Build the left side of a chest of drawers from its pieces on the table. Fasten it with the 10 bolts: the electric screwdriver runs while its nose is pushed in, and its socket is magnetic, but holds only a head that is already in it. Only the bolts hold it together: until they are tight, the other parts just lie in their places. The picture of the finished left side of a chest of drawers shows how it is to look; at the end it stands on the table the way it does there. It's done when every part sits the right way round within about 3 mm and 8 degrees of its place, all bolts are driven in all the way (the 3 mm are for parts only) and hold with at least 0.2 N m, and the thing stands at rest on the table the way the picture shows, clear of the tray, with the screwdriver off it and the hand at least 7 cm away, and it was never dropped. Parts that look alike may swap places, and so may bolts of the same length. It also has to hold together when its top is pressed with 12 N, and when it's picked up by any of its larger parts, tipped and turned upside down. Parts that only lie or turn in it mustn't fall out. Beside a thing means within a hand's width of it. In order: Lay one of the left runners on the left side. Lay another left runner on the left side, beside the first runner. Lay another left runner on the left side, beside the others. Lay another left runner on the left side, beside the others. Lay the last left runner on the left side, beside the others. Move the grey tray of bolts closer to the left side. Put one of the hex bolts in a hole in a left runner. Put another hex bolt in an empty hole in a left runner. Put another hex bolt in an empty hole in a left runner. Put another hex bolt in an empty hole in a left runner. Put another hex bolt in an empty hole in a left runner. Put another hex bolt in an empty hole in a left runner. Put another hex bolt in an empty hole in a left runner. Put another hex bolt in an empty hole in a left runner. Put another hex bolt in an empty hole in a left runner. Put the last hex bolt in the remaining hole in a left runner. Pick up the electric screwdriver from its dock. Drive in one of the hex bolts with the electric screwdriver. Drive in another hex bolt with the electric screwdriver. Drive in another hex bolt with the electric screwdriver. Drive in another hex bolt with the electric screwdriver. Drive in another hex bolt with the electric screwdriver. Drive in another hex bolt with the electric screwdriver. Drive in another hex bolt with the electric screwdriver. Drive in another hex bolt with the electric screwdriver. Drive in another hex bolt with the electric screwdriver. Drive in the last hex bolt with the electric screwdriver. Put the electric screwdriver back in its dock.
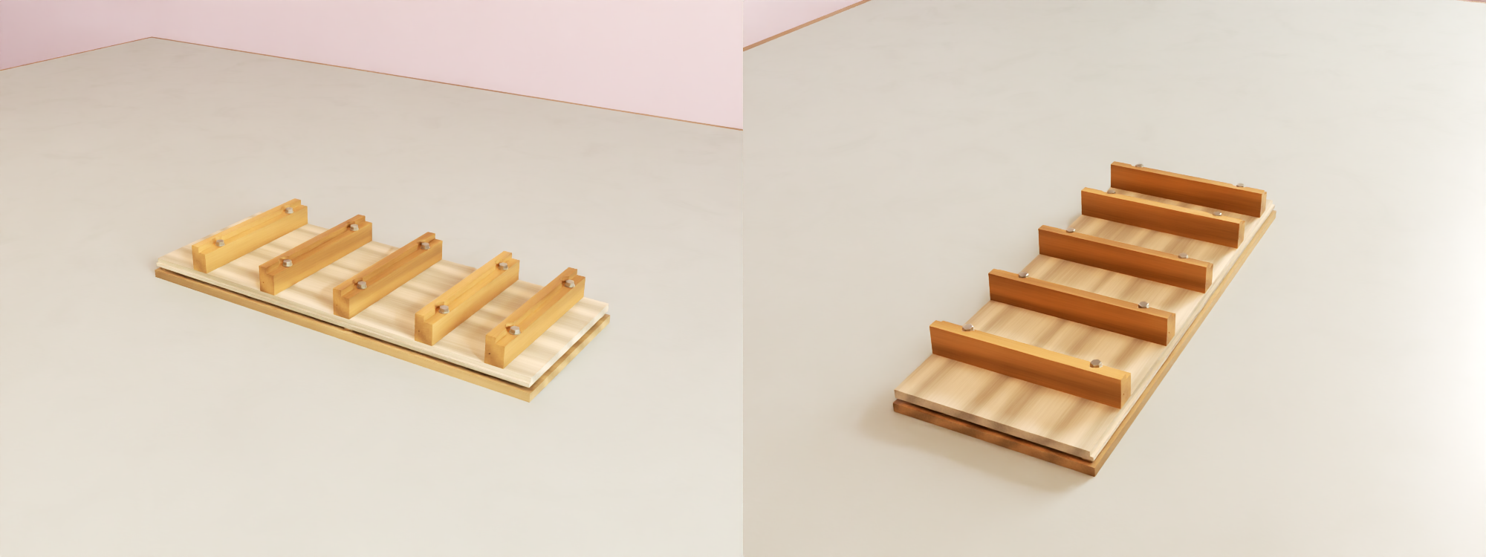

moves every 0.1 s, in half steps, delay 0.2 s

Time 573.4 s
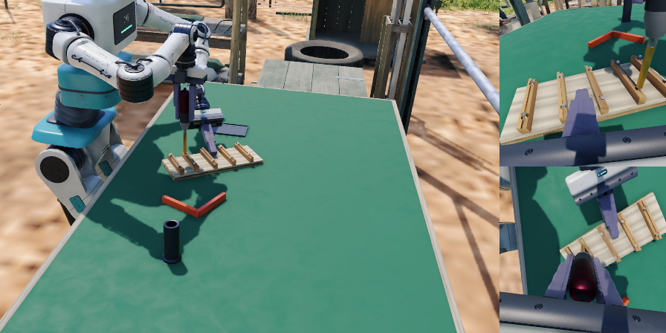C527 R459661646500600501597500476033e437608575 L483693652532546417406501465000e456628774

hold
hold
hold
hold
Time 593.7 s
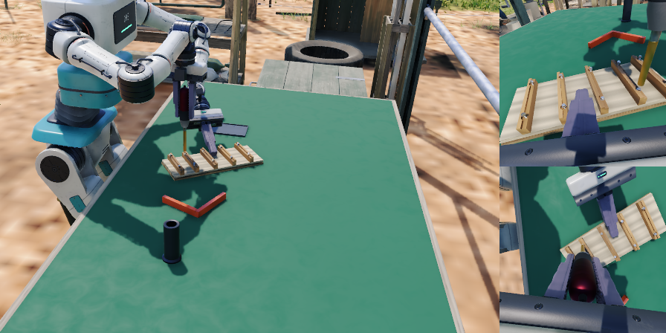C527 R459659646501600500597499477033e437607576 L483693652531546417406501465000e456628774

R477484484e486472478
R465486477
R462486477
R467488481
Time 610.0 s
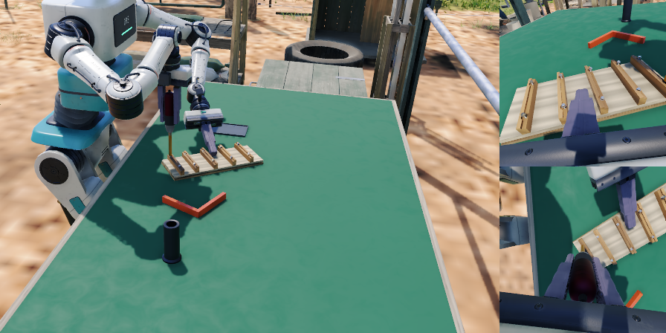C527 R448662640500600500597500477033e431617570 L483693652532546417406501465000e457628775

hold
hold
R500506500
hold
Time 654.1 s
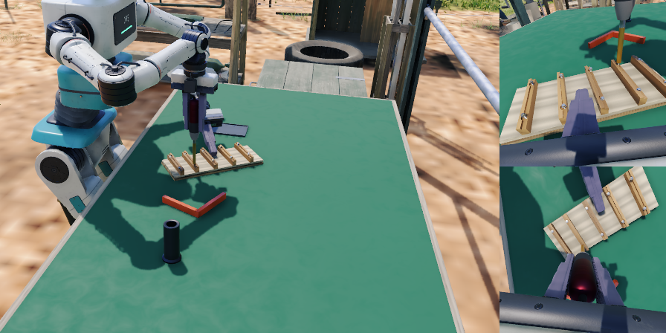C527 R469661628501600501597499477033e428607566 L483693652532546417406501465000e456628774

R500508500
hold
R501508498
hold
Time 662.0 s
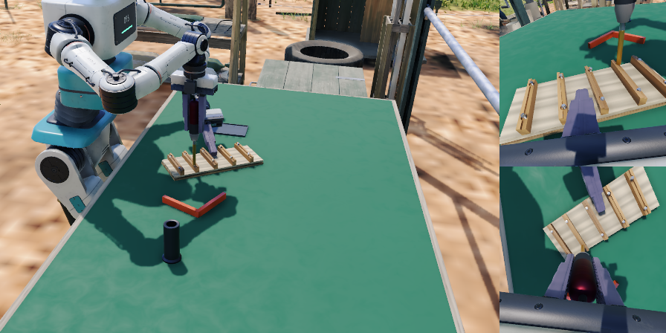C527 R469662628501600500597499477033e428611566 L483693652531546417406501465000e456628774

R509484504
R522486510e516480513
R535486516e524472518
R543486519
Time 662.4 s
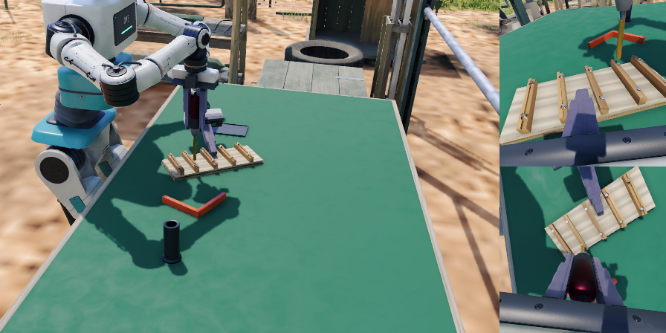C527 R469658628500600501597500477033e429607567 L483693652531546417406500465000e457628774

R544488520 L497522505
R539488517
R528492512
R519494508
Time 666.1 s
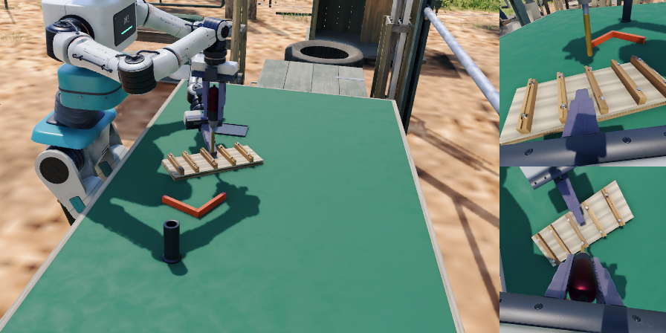C527 R483654634501600500597500477033e438602576 L483693652532546417406501465000e457628775

R502502501
R502510501
R502518501
R501524503
R501526503
R503518502
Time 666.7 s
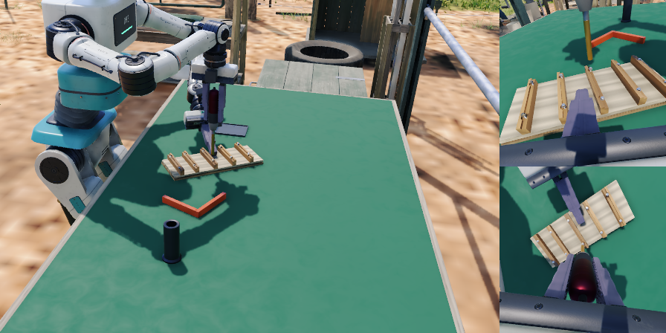C527 R483656635501600500597500477033e438603576 L483693652532546417406501465000e457628775

R504508501
hold
R500500500
hold
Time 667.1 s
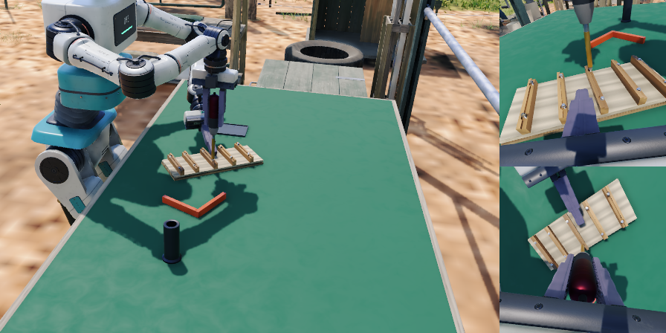C527 R483660635500600500597500477033e438605576 L483693652532546417406501465000e457628775

hold
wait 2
R503504499
R503508499
R502508501
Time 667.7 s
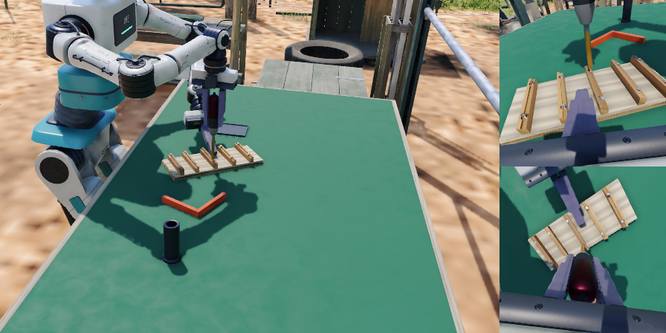C527 R483660635501600501597500477033e438605576 L483693652532546417406501465000e457628775

R500504500
R501506498
R501508498
R501510498
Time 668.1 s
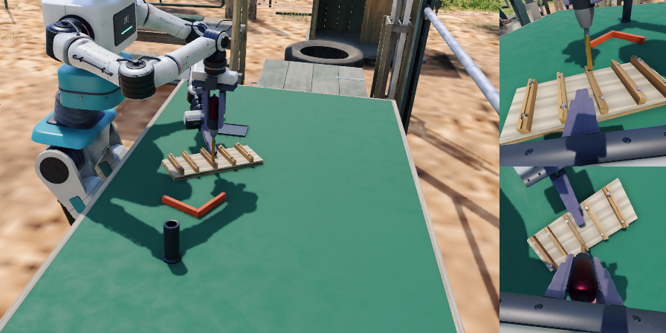C527 R483661635501600500597499477033e438606576 L483693652532546417406501465000e457628775

hold
R501510498
hold
R501510498
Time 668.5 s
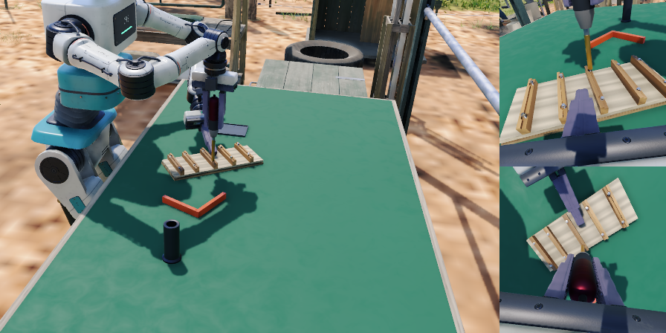C527 R483662635501600500597499477033e438606576 L483693652532546417406501465000e457628775

R501510498
hold
R501512498
hold
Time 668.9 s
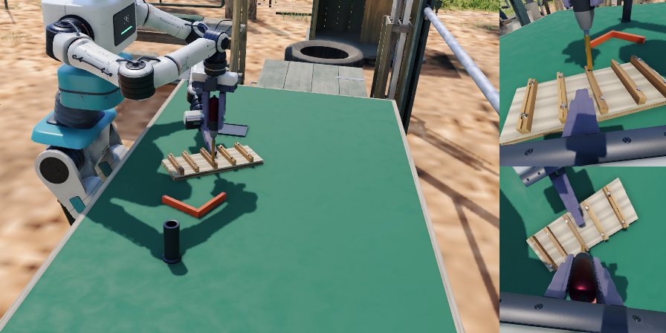C527 R483662635501600501597499477033e438606576 L483693652532546417406501465000e457628775

hold
hold
hold
hold
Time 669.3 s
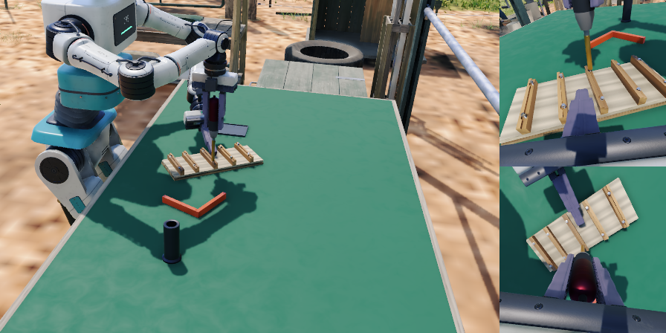C527 R483662635501600501597499477033e438606576 L483693652532546417406501465000e457628775

R501512498
hold
hold
hold
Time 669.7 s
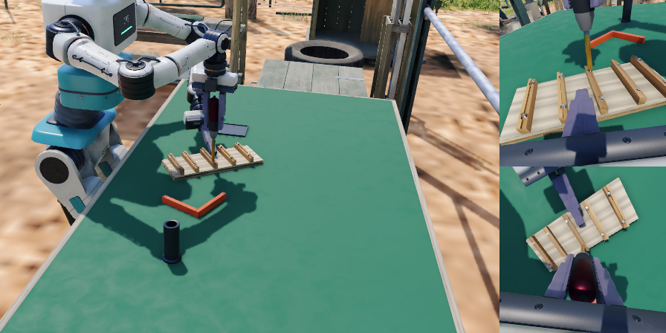C527 R483663635501600501597499477033e438607576 L483693652532546417406501465000e457628775

hold
hold
hold
hold
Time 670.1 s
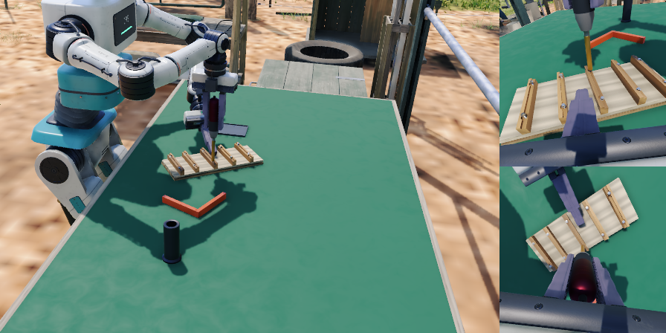C527 R483663635501600501597499477033e438607576 L483693652532546417406501465000e457628775

R501512498
hold
hold
hold
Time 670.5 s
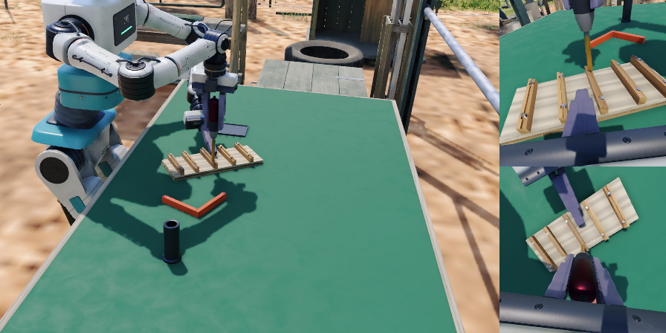C527 R483663635501600501597499477033e438607576 L483693652532546417406501465000e457628775

hold
hold
hold
hold
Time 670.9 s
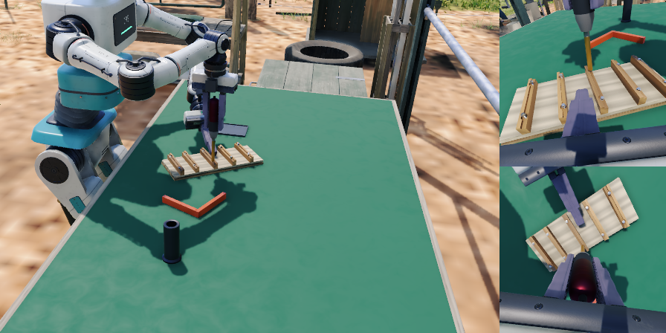C527 R483663635501600501597500477033e438607576 L483693652532546417406501465000e457628775

hold
Re498522503
hold
hold
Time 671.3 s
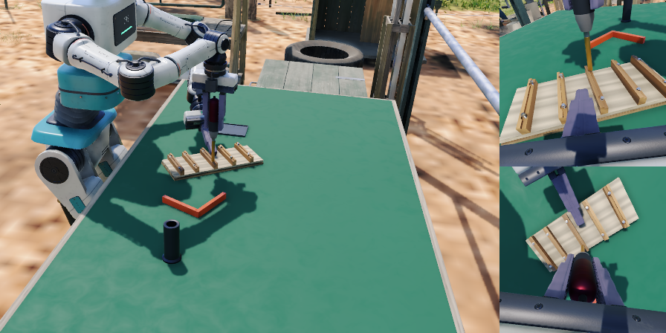C527 R483663635501600501597500477033e438607576 L483693652532546417406501465000e457628775

hold
R501512498
hold
hold
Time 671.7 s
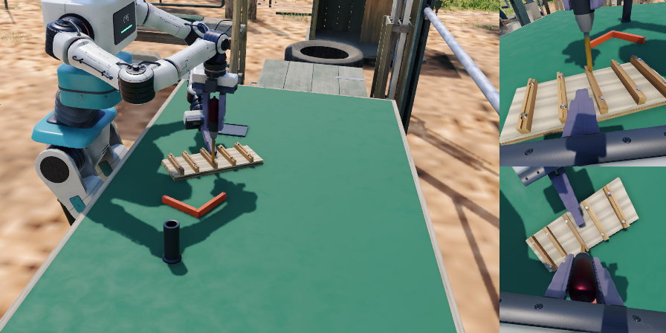C527 R483663635501600501597500477033e438609576 L483693652532546417406501465000e456628774

hold
hold
R501512498
hold
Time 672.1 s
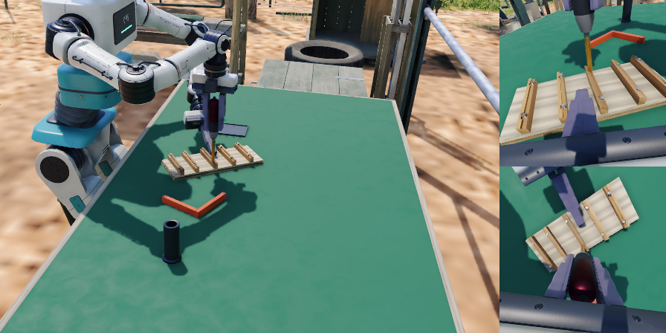C527 R483663635501600501597500477033e438609576 L483693652532546417406501465000e456628774

hold
hold
hold
hold
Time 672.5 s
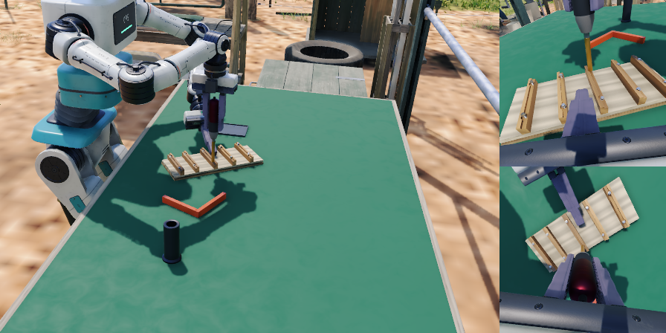C527 R483663635501600501597500477033e438609576 L483693652532546417406501465000e456628774

R501512498
hold
hold
hold
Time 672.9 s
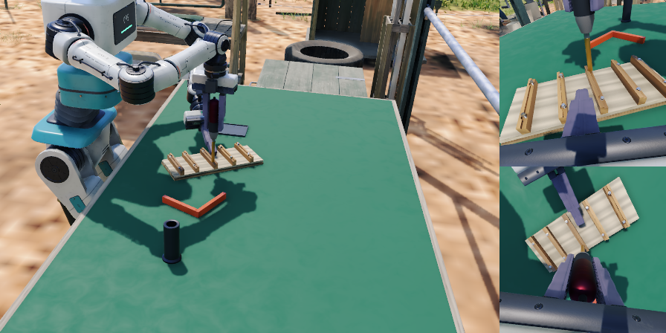C527 R483664635501600501597500477033e438609576 L483693652532546417406501465000e456628774

hold
R501512498
hold
hold
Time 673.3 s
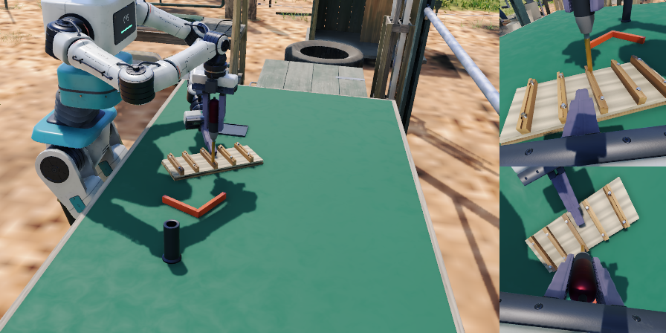C527 R483664635501600501597500477033e438609576 L483693652532546417406501465000e456628774

hold
hold
hold
R501512498
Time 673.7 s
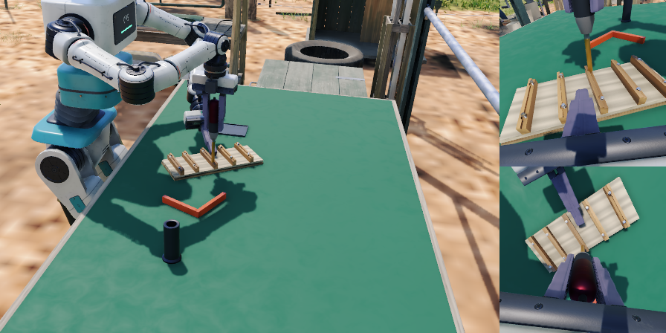C527 R483664635501600501597500477033e438609576 L483693652532546417406501465000e456628774

hold
hold
hold
hold
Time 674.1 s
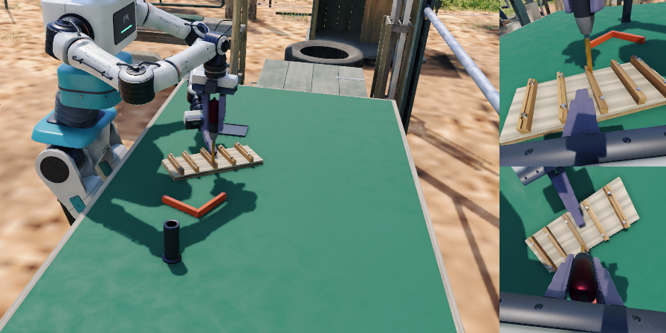C527 R483664635501600500597500477033e438610576 L483693652532546417406501465000e456628774

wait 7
Re497512501
hold
hold
hold
hold
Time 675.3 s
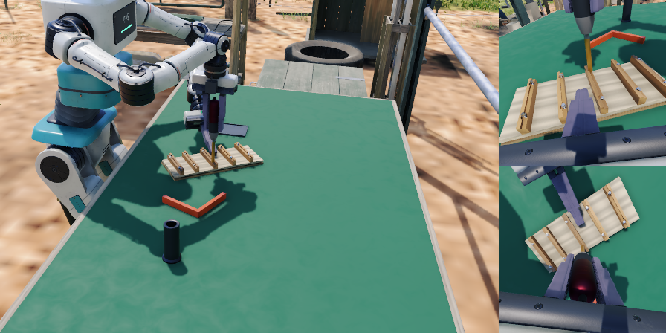C527 R483664635501600501597500477033e438610577 L483693652532546417406501465000e456628774

hold
hold
hold
hold
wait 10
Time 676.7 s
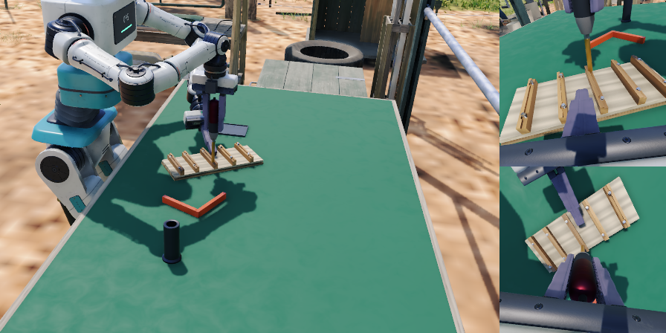C527 R483664635501600501597500477033e438610577 L483693652532546417406501465000e456628774

hold
hold
hold
hold
hold
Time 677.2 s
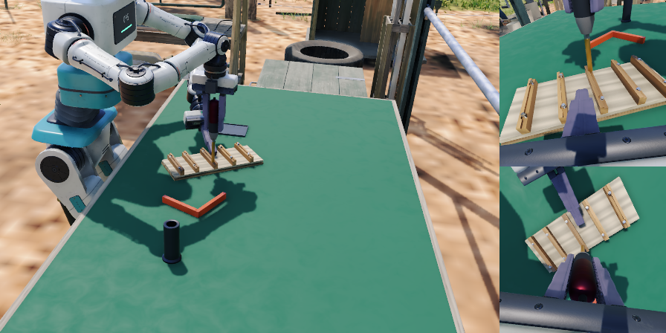C527 R483664635501600501597500477033e438610577 L483693652532546417406501465000e456628774

hold
hold
hold
hold
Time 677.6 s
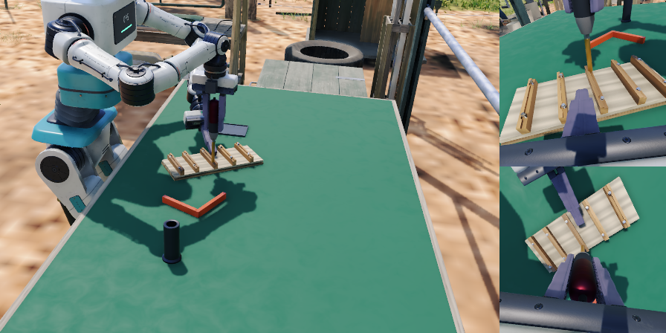C527 R483664635501600501597500477033e438610577 L483693652532546417406501465000e456628774

hold
hold
hold
hold
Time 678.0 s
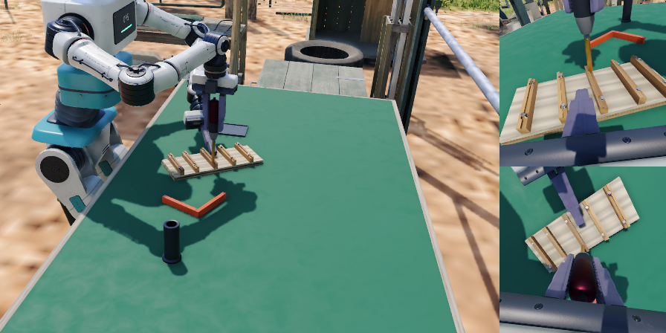C527 R483664635501600501597500477033e438610577 L483693652532546417406501465000e456628774

hold
hold
hold
hold
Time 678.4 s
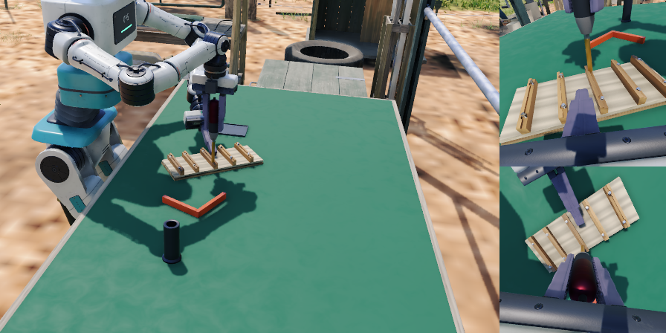C527 R483664635501600501597500477033e438610577 L483693652532546417406501465000e456628774

hold
hold
R501510498
R500506500
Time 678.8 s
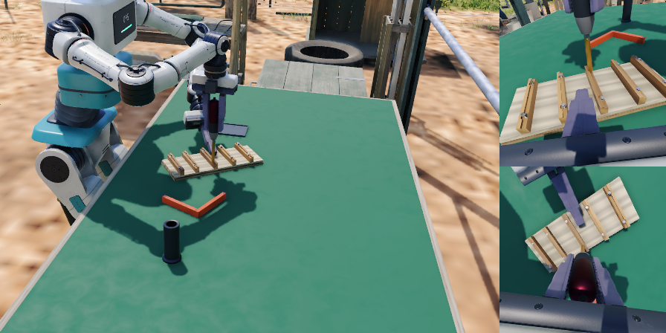C527 R483664635501600501597500477033e438610577 L483693652532546417406501465000e456628774

R500500500
R500496500
R500494500
R500488500 L499520504
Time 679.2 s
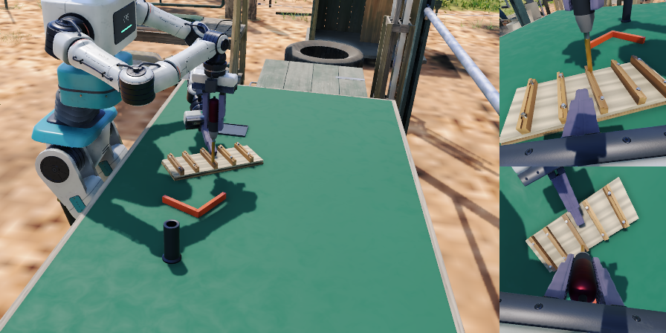C527 R483663635501600500597499477033e438610577 L483693652532546417406501465000e456628774

R500482500
R502480501e503484499
R503484502
R501486506e504478501
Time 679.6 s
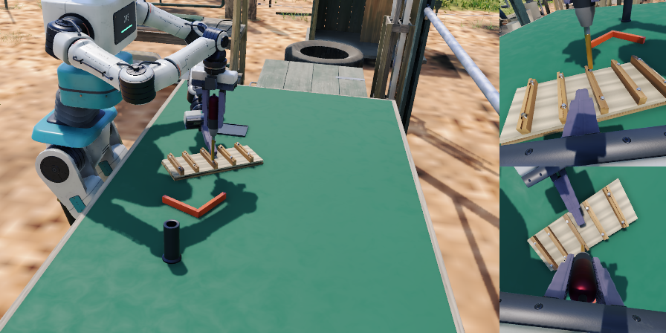C527 R483660635501600501597500477033e438609577 L483693652531546417406500465000e456628774

R503486517
R508486532
R511488548
R512490561
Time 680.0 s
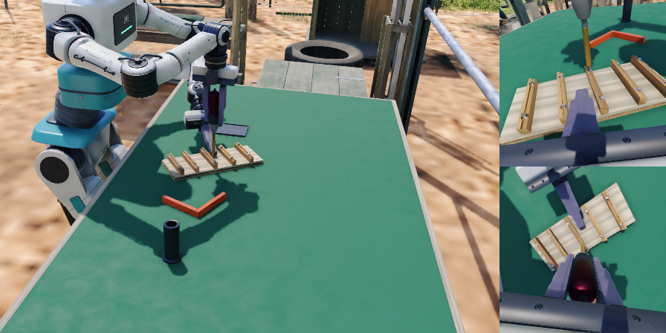C527 R483657638500600500597500477033e439605578 L483693652531546417406501465000e457628774

R514490565
R513488559e527484547
R511490548e519472537
R510492538
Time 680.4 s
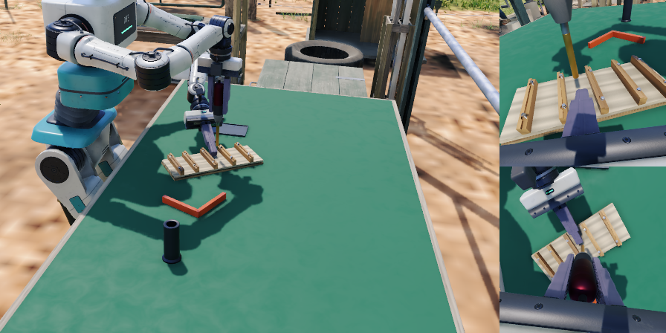C527 R486655651500600500597500477033e446604588 L483693652531546417406501465000e457628774

R509496530e510484521 L498522503
R505500518
R504496508
hold
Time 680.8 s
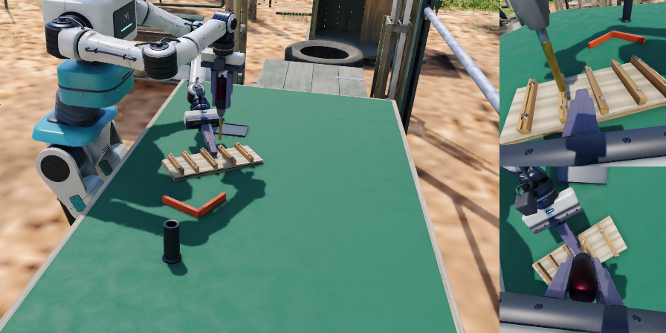C527 R487654659500600500597500477033e449599595 L483693652532546417406501465000e456628774

L497520505
hold
hold
hold
hold
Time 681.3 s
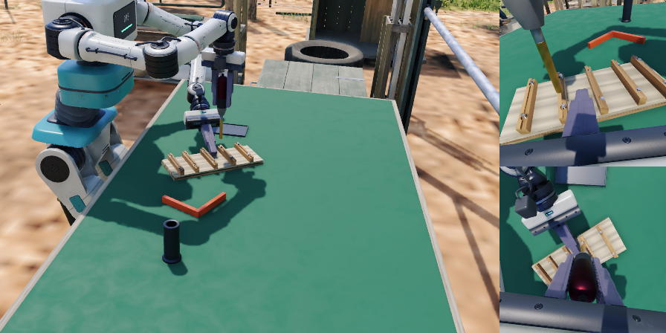C527 R488653660501600501597500477033e450599596 L483693652532546417406500465000e456628774

hold
hold
hold
hold
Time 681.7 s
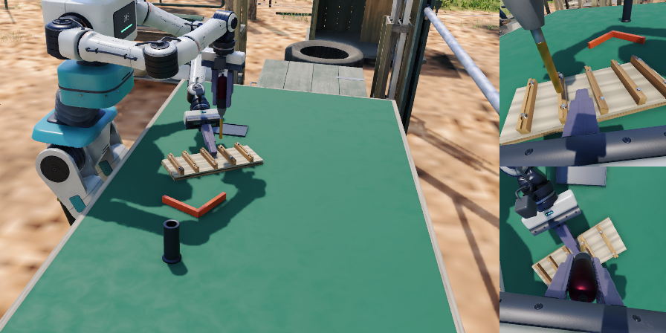C527 R488653660501600501597500477033e450599596 L483693652532546417406500465000e456628774

hold
hold
hold
hold
hold
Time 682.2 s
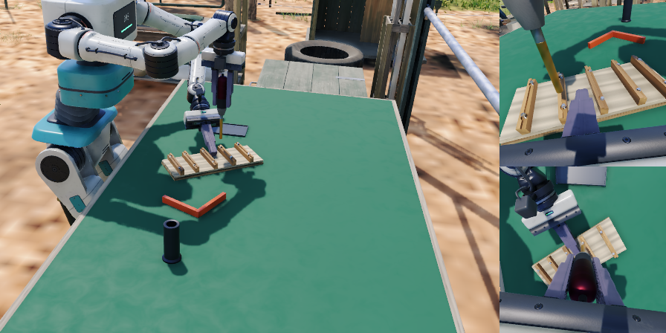C527 R488653660500600501597500477033e450599596 L483693652532546417406500465000e456628774

hold
hold
hold
hold
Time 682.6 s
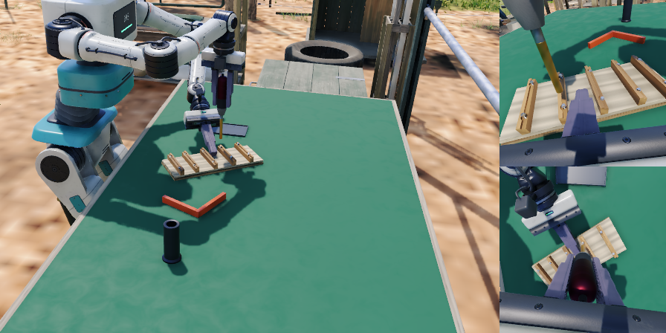C527 R488653660501600501597500477033e450599596 L483693652532546417406500465000e456628774

hold
hold
hold
hold
